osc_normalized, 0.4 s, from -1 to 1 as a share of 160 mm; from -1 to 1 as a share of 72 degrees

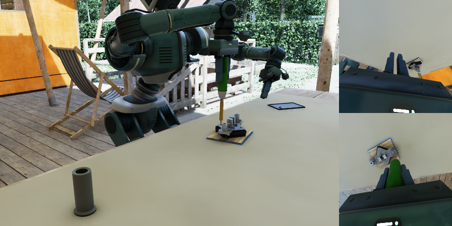R 452 -135 223, 1 -1 -100, 1 -100 1, 32. L 407 285 85, 2 -53 -85, 76 -55 35, 9. Base. Camera 1005 -1003 379, -65 71 -26, 74 67 -1

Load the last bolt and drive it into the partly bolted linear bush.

[-0.002, -0.001, -0.003, 0.000, 0.000, 0.000, 1.00, 0.089, 0.321, -0.030, 0.160, 0.208, 0.450, 0.82, 0.000, 0.000, 0.000]
